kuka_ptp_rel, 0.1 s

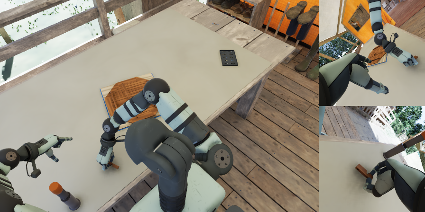R joints 123 0 25 95 -19 -33 -87, 426 33 18, 0 0 -100, -37 93 0, 4, tips 15 27 90, 16 48 91, 5 38 52, -8 36 47. L joints 142 20 -6 90 -57 -38 -45, 510 147 199, -3 -31 -95, -30 91 -28, 56, tips 13 7 104, 13 -86 105, 5 -36 62, -8 -34 55. Torso joints 599. Base. Camera -71 130 994, 48 -39 -79, -67 -74 -4

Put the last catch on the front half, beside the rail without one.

R: PTP_REL {A1 0.99, A2 0.41, A3 0.34, A4 0.03, A5 0.09, A6 -0.69, A7 0.92}
R: GRIP(0.0)
L: PTP_REL {A1 0.12, A2 -0.22, A3 0.08, A4 0.00, A5 0.68, A6 0.29, A7 1.11}
L: GRIP(40.7)
L: SET_thumb({thumb_x 0.0, thumb_y -3.5, thumb_z -0.3})
L: SET_index({index_x 0.0, index_y 3.8, index_z -0.1})
